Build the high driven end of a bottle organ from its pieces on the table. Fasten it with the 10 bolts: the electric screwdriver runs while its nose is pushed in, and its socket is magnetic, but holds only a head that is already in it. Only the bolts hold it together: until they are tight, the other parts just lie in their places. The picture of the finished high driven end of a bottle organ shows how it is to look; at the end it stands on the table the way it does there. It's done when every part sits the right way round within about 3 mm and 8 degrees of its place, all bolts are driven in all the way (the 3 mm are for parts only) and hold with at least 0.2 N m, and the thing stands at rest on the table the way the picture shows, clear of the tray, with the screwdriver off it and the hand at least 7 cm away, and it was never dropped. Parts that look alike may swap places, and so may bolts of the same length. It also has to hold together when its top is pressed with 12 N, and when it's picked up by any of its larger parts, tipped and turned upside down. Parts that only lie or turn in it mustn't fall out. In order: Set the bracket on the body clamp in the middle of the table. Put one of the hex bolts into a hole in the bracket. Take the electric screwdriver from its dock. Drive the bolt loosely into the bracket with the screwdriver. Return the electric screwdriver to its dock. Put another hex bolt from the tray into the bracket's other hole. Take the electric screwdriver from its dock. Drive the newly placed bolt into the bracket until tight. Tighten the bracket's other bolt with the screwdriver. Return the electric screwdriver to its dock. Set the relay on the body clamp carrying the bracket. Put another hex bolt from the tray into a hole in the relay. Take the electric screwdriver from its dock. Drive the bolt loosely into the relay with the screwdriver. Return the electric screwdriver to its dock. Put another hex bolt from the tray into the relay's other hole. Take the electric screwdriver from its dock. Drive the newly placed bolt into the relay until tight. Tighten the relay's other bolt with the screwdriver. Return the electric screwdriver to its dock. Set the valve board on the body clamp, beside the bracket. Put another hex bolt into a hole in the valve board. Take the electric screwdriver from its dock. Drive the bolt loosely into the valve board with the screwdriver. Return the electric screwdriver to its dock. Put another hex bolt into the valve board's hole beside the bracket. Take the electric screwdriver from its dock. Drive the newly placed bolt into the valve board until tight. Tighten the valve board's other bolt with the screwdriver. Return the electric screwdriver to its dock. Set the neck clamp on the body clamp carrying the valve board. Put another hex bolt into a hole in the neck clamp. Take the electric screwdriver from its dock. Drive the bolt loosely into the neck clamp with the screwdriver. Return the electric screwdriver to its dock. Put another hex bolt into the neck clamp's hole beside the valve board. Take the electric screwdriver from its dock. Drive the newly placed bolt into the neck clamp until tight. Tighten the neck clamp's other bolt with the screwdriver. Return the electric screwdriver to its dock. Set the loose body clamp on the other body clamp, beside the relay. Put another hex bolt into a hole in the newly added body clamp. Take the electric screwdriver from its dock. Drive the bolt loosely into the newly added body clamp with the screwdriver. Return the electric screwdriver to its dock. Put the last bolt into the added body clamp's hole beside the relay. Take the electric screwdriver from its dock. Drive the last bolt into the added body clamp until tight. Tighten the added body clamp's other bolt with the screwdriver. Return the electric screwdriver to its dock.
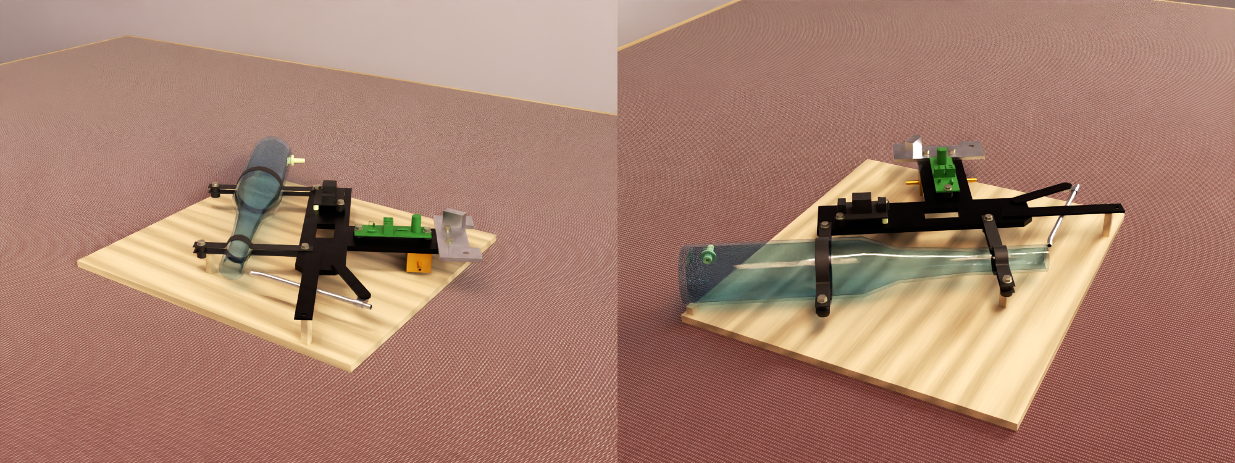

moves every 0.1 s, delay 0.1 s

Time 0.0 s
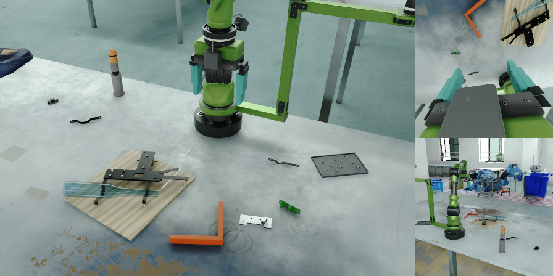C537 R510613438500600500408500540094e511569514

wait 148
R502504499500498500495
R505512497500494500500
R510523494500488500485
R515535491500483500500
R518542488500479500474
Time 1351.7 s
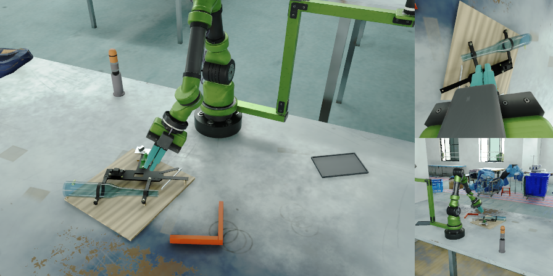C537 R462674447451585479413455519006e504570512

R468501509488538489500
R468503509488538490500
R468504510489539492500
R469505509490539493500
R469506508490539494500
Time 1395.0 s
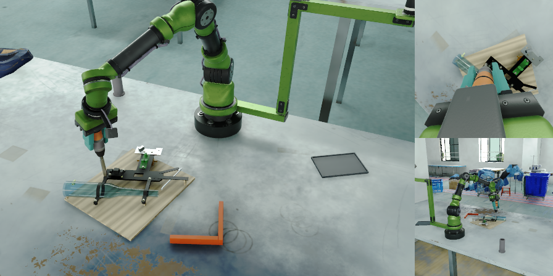C537 R427661456477595523570499572035e497581490

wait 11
R500501500
R500502500
R500503500
R500505500
R500505500
R500505500
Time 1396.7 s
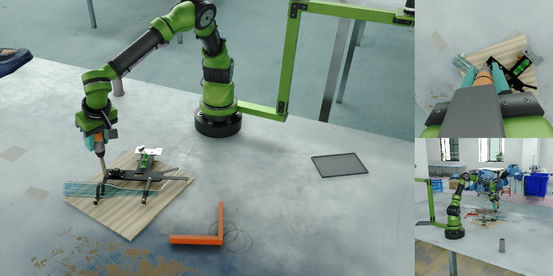C537 R427662456478595523570499572035e497582490

hold
hold
hold
R500504500
hold
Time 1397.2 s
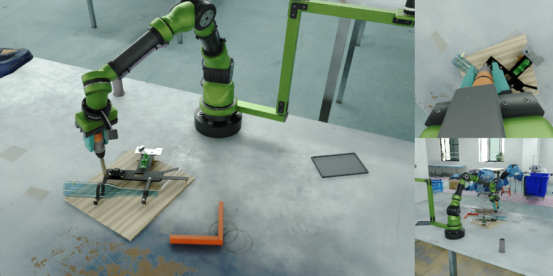C537 R427662456478595523570499572035e497582490

hold
R500504500
hold
hold
R500504500
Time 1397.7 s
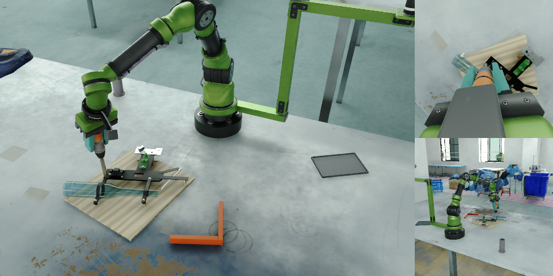C537 R427663456478595523570499572035e497582490

hold
R500504500
hold
R500504500
hold
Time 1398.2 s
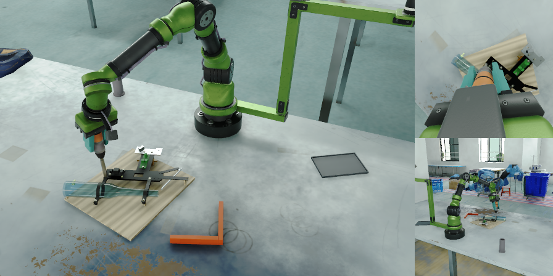C537 R427663456478595523570499572035e497582490

R500504500
hold
R500504500
hold
R500504500
